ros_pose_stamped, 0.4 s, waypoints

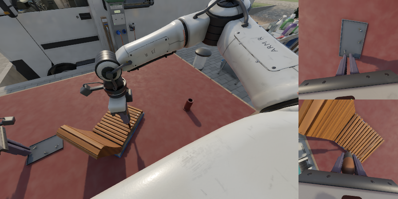R 395 -37 149, 0 0 -100, 95 -30 0, 33. L 492 445 32, -2 5 -100, -93 -37 0, 10. Base. Head -25 50. Camera 139 -33 551, 58 -27 -77, -42 -91 0
right_pose: {position: {x: 0.3947, y: -0.0366, z: 0.1493}, orientation: {x: 0.806, y: 0.592, z: -0.002, w: 0.001}}
right_gripper: {position: 0.0330}
left_pose: {position: {x: 0.4919, y: 0.4449, z: 0.0321}, orientation: {x: -0.829, y: 0.559, z: 0.019, w: 0.014}}
left_gripper: {position: 0.0101}
base: {forward: 0.0000, left: 0.0000, turn_left: 0.000}
head: {pan: -0.438, tilt: 0.872}

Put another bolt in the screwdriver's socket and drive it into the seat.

right_pose: {position: {x: 0.3949, y: -0.0379, z: 0.1454}, orientation: {x: 0.806, y: 0.591, z: -0.001, w: 0.001}}
right_gripper: {position: 0.0000}
left_pose: {position: {x: 0.4922, y: 0.4450, z: 0.0319}, orientation: {x: -0.829, y: 0.559, z: 0.020, w: 0.014}}
base: {forward: -0.0002, left: 0.0000, turn_left: 0.000}
